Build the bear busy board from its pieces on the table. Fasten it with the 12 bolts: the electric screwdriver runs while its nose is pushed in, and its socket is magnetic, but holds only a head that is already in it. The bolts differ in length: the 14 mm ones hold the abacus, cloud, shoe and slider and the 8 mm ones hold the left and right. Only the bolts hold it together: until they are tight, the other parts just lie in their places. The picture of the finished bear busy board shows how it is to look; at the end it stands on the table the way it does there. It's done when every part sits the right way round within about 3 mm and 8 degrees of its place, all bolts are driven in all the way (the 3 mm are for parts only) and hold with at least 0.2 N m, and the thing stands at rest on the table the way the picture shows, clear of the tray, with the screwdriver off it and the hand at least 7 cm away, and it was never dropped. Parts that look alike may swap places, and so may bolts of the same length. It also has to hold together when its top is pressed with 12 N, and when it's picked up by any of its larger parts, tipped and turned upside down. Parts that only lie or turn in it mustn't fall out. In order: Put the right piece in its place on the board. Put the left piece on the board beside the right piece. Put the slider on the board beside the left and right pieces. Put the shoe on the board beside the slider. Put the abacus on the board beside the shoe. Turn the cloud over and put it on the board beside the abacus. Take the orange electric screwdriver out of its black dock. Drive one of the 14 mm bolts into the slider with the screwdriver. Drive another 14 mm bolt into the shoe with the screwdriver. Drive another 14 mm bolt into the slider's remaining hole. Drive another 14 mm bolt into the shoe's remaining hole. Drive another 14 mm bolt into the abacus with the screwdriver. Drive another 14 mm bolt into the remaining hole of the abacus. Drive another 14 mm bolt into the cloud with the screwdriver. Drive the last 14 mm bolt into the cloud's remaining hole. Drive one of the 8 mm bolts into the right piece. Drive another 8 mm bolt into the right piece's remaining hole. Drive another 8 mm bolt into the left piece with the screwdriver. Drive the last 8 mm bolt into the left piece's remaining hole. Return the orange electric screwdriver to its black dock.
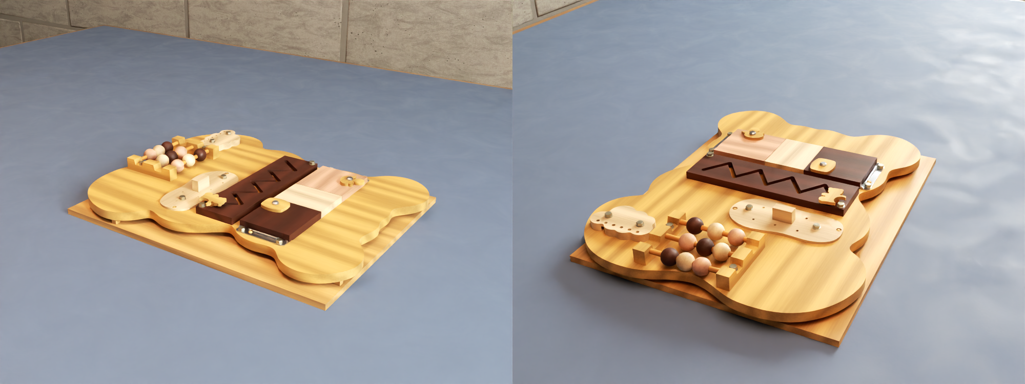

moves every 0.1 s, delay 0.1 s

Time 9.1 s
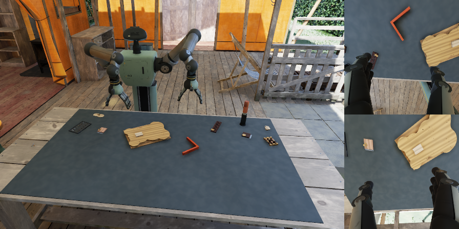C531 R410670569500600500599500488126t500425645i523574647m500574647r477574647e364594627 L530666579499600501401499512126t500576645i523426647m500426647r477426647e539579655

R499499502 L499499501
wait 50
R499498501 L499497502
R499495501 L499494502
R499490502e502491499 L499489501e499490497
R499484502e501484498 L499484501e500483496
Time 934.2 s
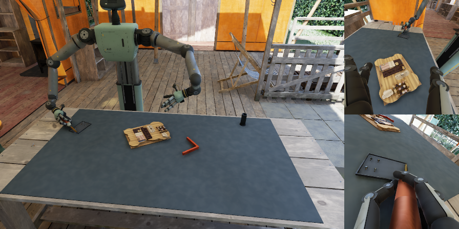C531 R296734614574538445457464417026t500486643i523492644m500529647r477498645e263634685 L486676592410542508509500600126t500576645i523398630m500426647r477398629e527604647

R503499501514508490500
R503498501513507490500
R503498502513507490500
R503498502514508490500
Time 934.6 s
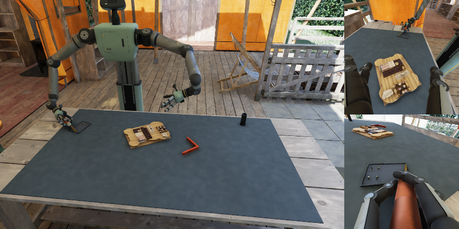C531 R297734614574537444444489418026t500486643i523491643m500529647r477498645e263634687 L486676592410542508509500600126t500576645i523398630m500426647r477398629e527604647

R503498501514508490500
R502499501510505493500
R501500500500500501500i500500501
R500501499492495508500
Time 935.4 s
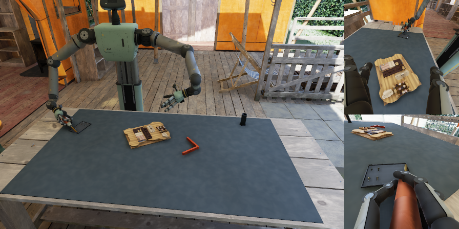C531 R297734614574538445449479417026t500486643i523491643m500529647r477498645e263634686 L486676592410542508508500600126t500576645i523398630m500426647r477398629e527604647

R499501498487492512500
R499501499487492511500
R499500499487493511500
R500500498487493512500
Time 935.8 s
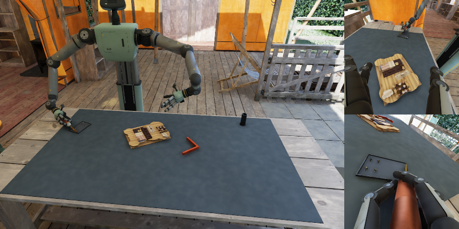C531 R296734613574539445463455418026t500486643i523491643m500529647r477498645e263634685 L486676592410542508509500600126t500576645i523398630m500426647r477398629e527604647

R500500498486492512500
R499500498486492511500
R499500498487492511500i500500501
R500499498487492512500
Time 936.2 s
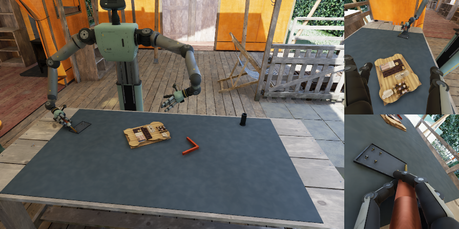C531 R295735613574540446482435427026t500486643i523491643m500529647r477498645e263634683 L486676592410542508508500600126t500576645i523398630m500426647r477398629e527604647

R500499498487492512500
R500500498488493510500i500499499
R501500499
R501499500498499502500
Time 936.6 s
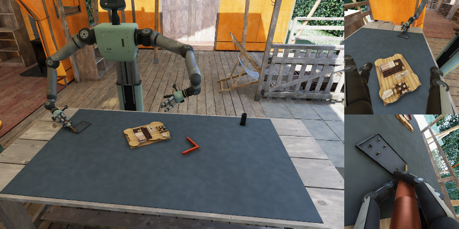C531 R295735612574541446497423437026t500486643i523491643m500529647r477498645e263634682 L486676592410542508509500600126t500576645i523398630m500426647r477398629e527604647

hold
hold
hold
hold
Re497506539
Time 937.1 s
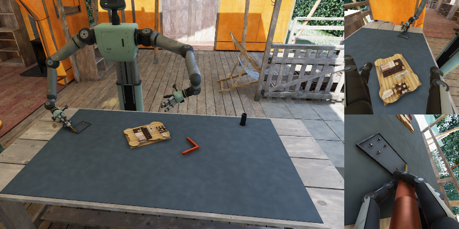C531 R295735612573541446497422437026t500486643i523491643m500529647r477498645e263633682 L486676592410542508508500600126t500576645i523398630m500426647r477398629e527604647

hold
Ri500500501
Rm500467488r500497499
hold
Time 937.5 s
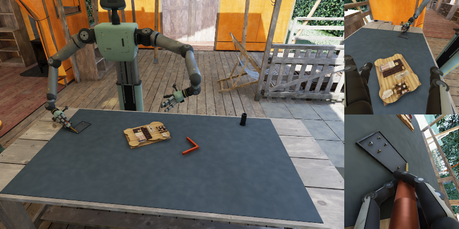C531 R295735612574540446496422437026t500486643i523492643m500530647r477498645e263635692 L486676592410542508509500600126t500576645i523398630m500426647r477398629e527604647

Ri500499500
Ri500499499
hold
hold
hold
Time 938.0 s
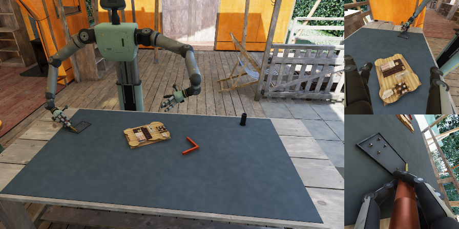C531 R295735612574541446497422437026t500486643i523491643m500530647r477498645e263635692 L486676592410542508509500600126t500576645i523398630m500426647r477398629e527604647

R500498501
R499496502
R497492503500499501500
R496487504500499502500r500496498
R498483503501499505500
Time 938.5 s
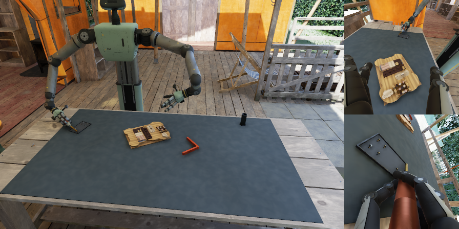C531 R294733612574542447499422437026t500486643i523491643m500530647r477498645e260632693 L486676592410542508508500600126t500576645i523398630m500426647r477398629e527604647

R503479499503497510500
R509473491505495518500
R514470486506493524500
R517471486508491526500
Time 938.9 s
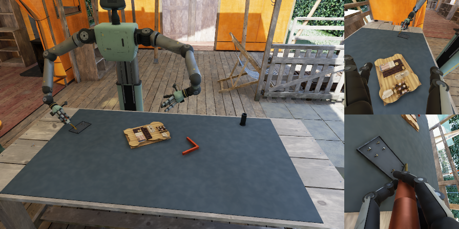C531 R296723610566559453517428433026t500486643i523491643m500530647r477498645e253616692 L486676592410542508508500600126t500576645i523398630m500426647r477398629e527604647

R519471485510489527500
R519471482511488527500
R520470480512487527500
R519471479512486526500
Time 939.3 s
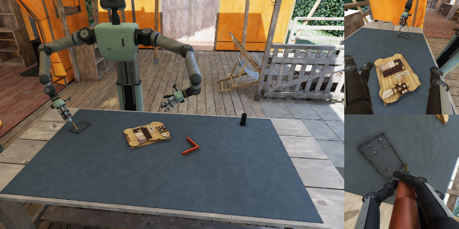C531 R304712603541587474554453430026t500486643i523491643m500530647r477498645e254612681 L486676592410542508509500600126t500576645i523398630m500426647r477398629e527604647

R518473480513487524500t500524487
R520474481514487523500e535499423
R518476485513488521500e538486426
R512481489510491515500e531483445
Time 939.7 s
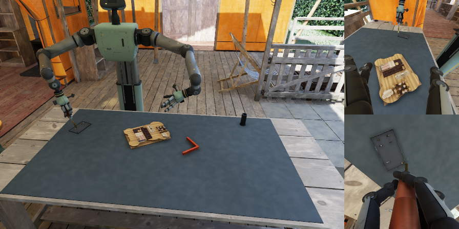C531 R311701595510599497578490438026t500486643i523491643m500530647r477498645e266611653 L486676592410542508509500600126t500576645i523398630m500426647r477398629e527603647

R507489495506495508500e521487467
R503495500503499504500
hold
hold
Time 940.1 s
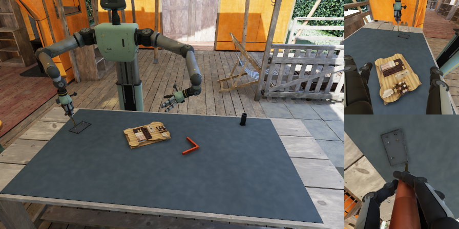C531 R313698593498600506582504443026t500486643i523491643m500530647r477498645e271608644 L486676592410542508508500600126t500576645i523398630m500426647r477398629e527604648

R500499500
hold
hold
hold
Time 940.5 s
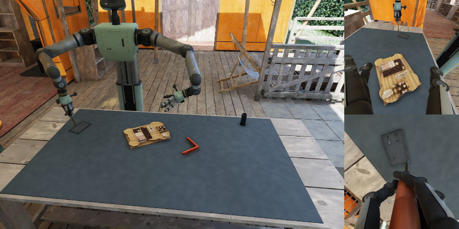C531 R313698593499600506582504443026t500486643i523491643m500530647r477498645e271608644 L486676592410542508509500600126t500576645i523398630m500426647r477398629e527604647

hold
hold
hold
hold
hold
hold
hold
hold
hold
hold
hold
hold
hold
hold
hold
hold
hold
hold
hold
hold
hold
hold
hold
hold
Rr500496498
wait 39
Ri500499499
hold
hold
hold
hold
hold
hold
hold
hold
hold
hold
hold
hold
Ri500500501
hold
hold
Ri500499499
hold
hold
hold
hold
hold
hold
hold
hold
hold
hold
hold
hold
hold
Rr500495498
hold
hold
hold
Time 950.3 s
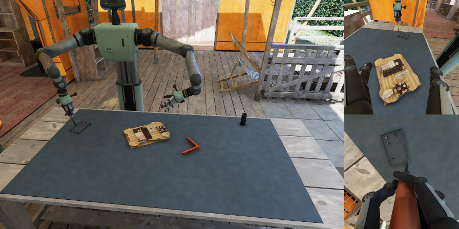C531 R313698593499600506582504443026t500486643i523491643m500530647r477498644e271608644 L486676592410542508509500600126t500576645i523398630m500426647r477398629e527604647

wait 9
Rr500495497
hold
hold
Rr500496498
R500500502499500500500
R500503502498500501500e501497498
R501507503497500503500e503495495
R503510502496499505500e505496493
R503513503496499505500e507497491
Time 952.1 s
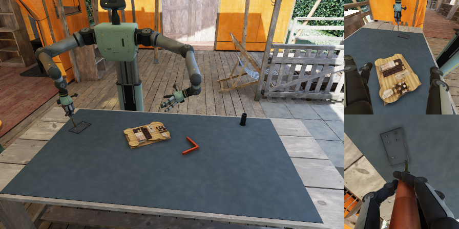C531 R314701593495600503582505443026t500486643i523491643m500530647r477498645e272606643 L486676592410542508509500600126t500576645i523398630m500426647r477398629e527604647

R503513503496500505500e507496491
R502510503497500504500i500500501
R501506502498500503500e506498494
R500503502
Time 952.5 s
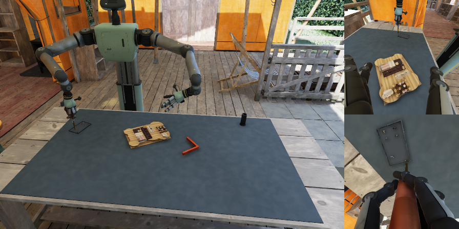C531 R315706594488599498582509443026t500486643i523492643m500530647r477498645e274605640 L486676592410542508508500600126t500576645i523398630m500426647r477398629e527604647

R500500501499500500500i500499499
hold
hold
hold
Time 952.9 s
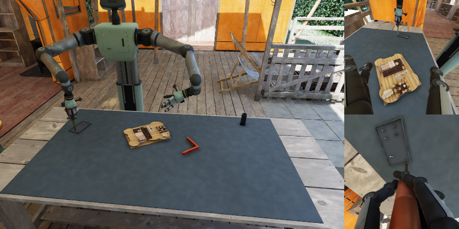C531 R315707594487599497582509443026t500486643i523491643m500530647r477498645e275605640 L486676592410542508509500600126t500576645i523398630m500426647r477398629e527603647

hold
hold
hold
hold
Rr500497499
hold
hold
Rr500496498
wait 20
R500499502
R500502504
R500505506
R501507507
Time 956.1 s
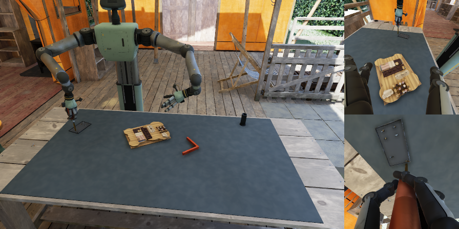C531 R315709595487599497582509443026t500486643i523491643m500530647r477498645e274606640 L486676592410542508509500600126t500576645i523398630m500426647r477398629e527603647

R502507506r500497499
R502506504
R500504503
R499502502r500496498
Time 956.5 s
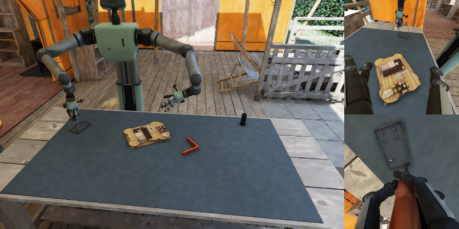C531 R316712596487599497582509443026t500487643i523491643m500530647r477498645e275608641 L486676592410542508509500600126t500576645i523398630m500426647r477398629e527603647

R499501502
R500500501
R500499501
hold
Ri500499499
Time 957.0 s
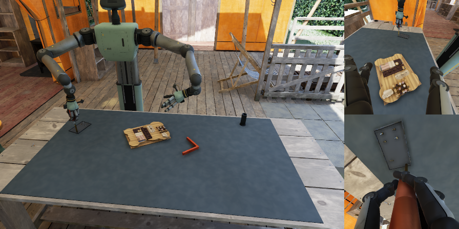C531 R316713597487599497582509443026t500486643i523491643m500530647r477498645e275608641 L486676592410542508509500600126t500576645i523398630m500426647r477398629e527603647

hold
R499499501500501500500
R498499502500504500500
R497500502500506499500
R497500501500507499500
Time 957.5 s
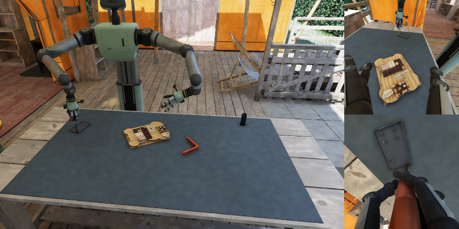C531 R316713597487599498579509440026t500487643i523491642m500530647r477498645e275608641 L486676592410542508509500600126t500576645i523398630m500426647r477398629e527603647

R499500499500505500500
R501499496500499500500
R501499494500494500500i500500501
R499499494500493500500
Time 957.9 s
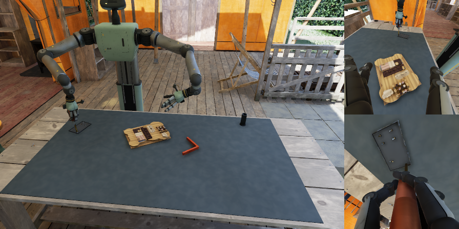C531 R316713596488599499578509438026t500486643i523491642m500530647r477498645e276609640 L486676592410542508509500600126t500576645i523398630m500426647r477398629e527604647

R498498496499494500500e502496496
R497498498499495500500i500499499
R497499499499497500500
hold
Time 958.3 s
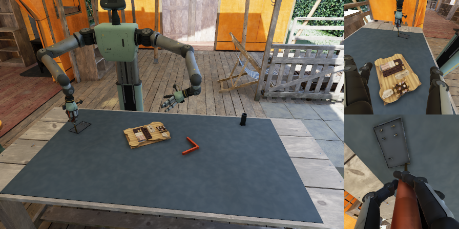C531 R315712594488599498583509445026t500487643i523491643m500530647r477498645e276607639 L486676592410542508508500600126t500576645i523398630m500426647r477398629e527604648

hold
hold
hold
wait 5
R499499501499503500500
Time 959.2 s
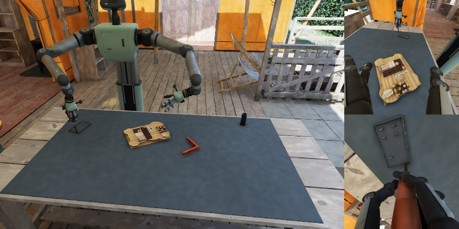C531 R315712594488599498583509445026t500487643i523491643m500530647r477498645e276607639 L486676592410542508509500600126t500576645i523398630m500426647r477398629e527604647

R500499501499506500500
R500498501499510501500
R500497501498514501500
R500496501498513500500
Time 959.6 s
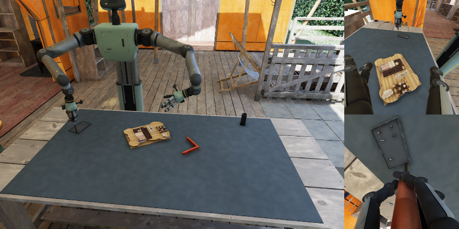C531 R315712594487599499574509433026t500487643i523491643m500530647r477498645e276608639 L486676592410542508509500600126t500576645i523398630m500426647r477398629e527604647

R500494502500510500500e502494496
R498490501500506500500i500500501
R497488500499503500500e500488497
R497491501
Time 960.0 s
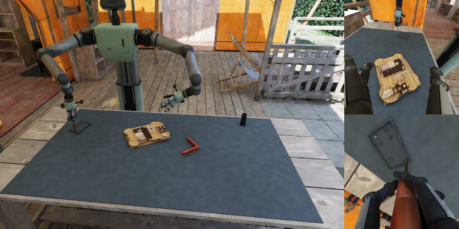C531 R315709594487599500567509426026t500487643i523492643m500530647r477498645e276605638 L486676592410542508508500600126t500576645i523398630m500426647r477398629e527604648

R497493501i500499499e501491497
hold
R499497500500500500500
hold
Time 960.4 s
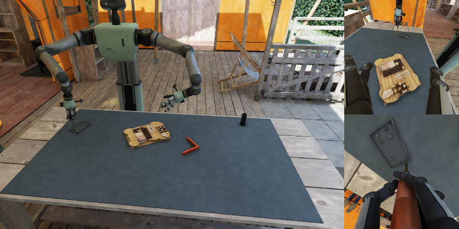C531 R314708593487599500566509426026t500487643i523491643m500530647r477498645e276602638 L486676592410542508509500600126t500576645i523398630m500426647r477398629e527604647

hold
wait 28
R499498502
R497498504498501497500
R494497507495502494500
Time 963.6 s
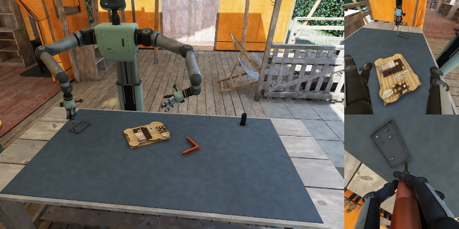C531 R314707594489599499566507425026t500487643i523491643m500530647r477498645e274602639 L486677592410542508509500600126t500576645i523398630m500426647r477398629e527604647

R488496513492504490500
R484496518488506485500
R480498523485508480500
R478501525485508477500
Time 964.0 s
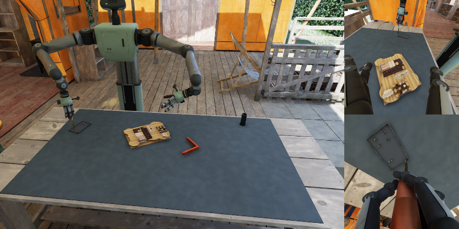C531 R309707600509598483558481421026t500487643i523491643m500530647r477498645e258601662 L486676592410542508509500600126t500576645i523398630m500426647r477398629e527604648

R477506526485508475500
R478511524485508474500
R479517523486508475500
R480523522487507476500
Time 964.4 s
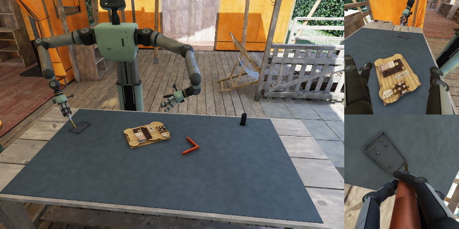C531 R300712610539583461535447422026t500487643i523491643m500530647r477498645e250599690 L486676592410542508508500600126t500576645i523398630m500426647r477398629e527604647

R480527521487506476500
R478530520488505476500i500500501
R481529518491504480500
R488525515493502485500r500497499
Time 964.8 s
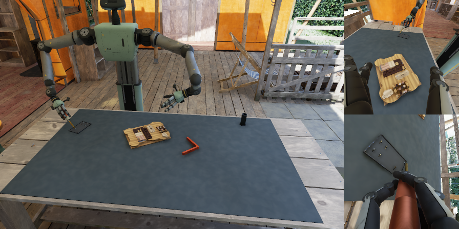C531 R292724618560559445507428431026t500487643i523492644m500530647r477498645e252610690 L486676592410542508508500600126t500576645i523398630m500426647r477398629e527604647

R495517510496501492500i500499499e510528491
R499509507498501497500
R500503503
hold
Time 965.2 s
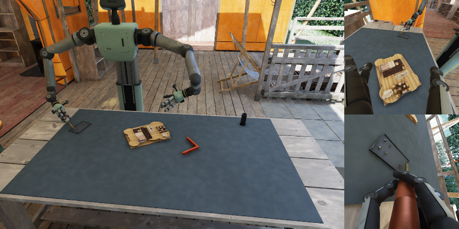C531 R291729621563551442501425434026t500487643i523491643m500530647r477498645e255618688 L486676592410542508509500600126t500576645i523398630m500426647r477398629e527604647

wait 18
Ri500501500
hold
hold
Rt500523488
hold
hold
hold
hold
hold
hold
hold
hold
hold
hold
Ri500501501
hold
hold
hold
hold
hold
hold
hold
R500499500i500499500
R501499498
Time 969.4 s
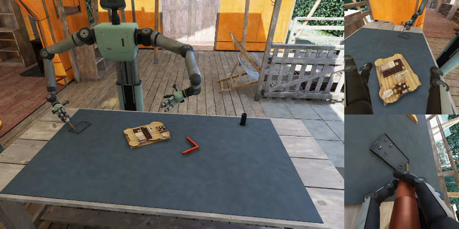C531 R290729621563552442501425434026t500487643i523492643m500530647r477498645e255618688 L486676592410542508509500600126t500576645i523398630m500426647r477398629e527604647

R503499496501499500500
R505500492i500501500
R506502490501499501500
R505504492
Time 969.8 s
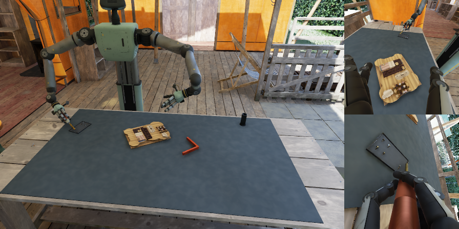C531 R292730617564553444502426433026t500487643i523491643m500530647r477498645e255619686 L486676592410542508508500600126t500576645i523398630m500426647r477398629e527604647

R504505495
R503505498
R503504499
R503502498
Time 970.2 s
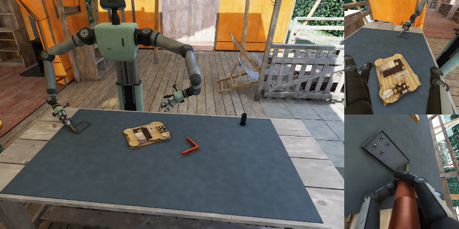C531 R294733615564553444502426433026t500487643i523491643m500530647r477498645e257621684 L486676592410542508509500600126t500576645i523398630m500426647r477398629e527604647

R502501497
R502500496
R503499496
R502499497
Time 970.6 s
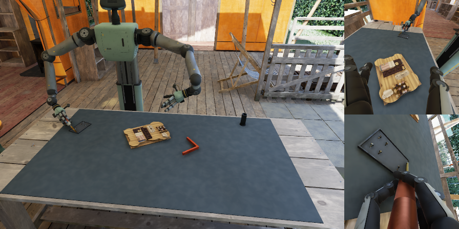C531 R295733613564552444502426433026t500487643i523491643m500530647r477498645e257622683 L486676592410542508508500600126t500576645i523398630m500426647r477398629e527604647

R502499499
R501499500
hold
Rt500523487
Ri500501501
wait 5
R501500499
R501499499501500500500
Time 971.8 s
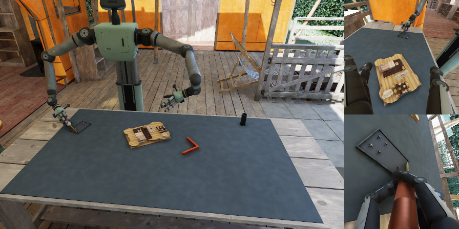C531 R295733613564553444502426433026t500487643i523491643m500530647r477498645e257622683 L486676592410542508509500600126t500576645i523398630m500426647r477398629e527604647

R502499500506503496500
R502499500511506492500
R502499501513508490500
R502499501514508490500
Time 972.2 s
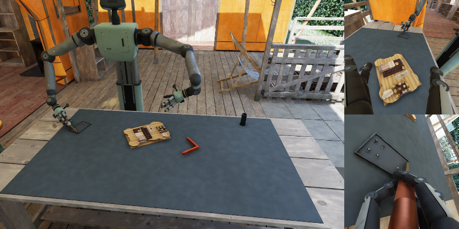C531 R296733613566553446489436424026t500487643i523491643m500530647r477498645e257622683 L486676592410542508508500600126t500576645i523398630m500426647r477398629e527604647

R501498501514508490500
R501498501514508490500
R501498500513508490500
R501498500513508490500
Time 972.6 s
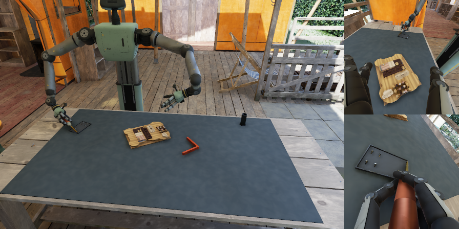C531 R296732613568552449471456415026t500487643i523491643m500530647r477498645e257622684 L486676592410542508508500600126t500576645i523398630m500426647r477398629e527604647

R502499500513508490500r500496498
R502498500513507490500
R502498500514507490500
R502498500514508490500
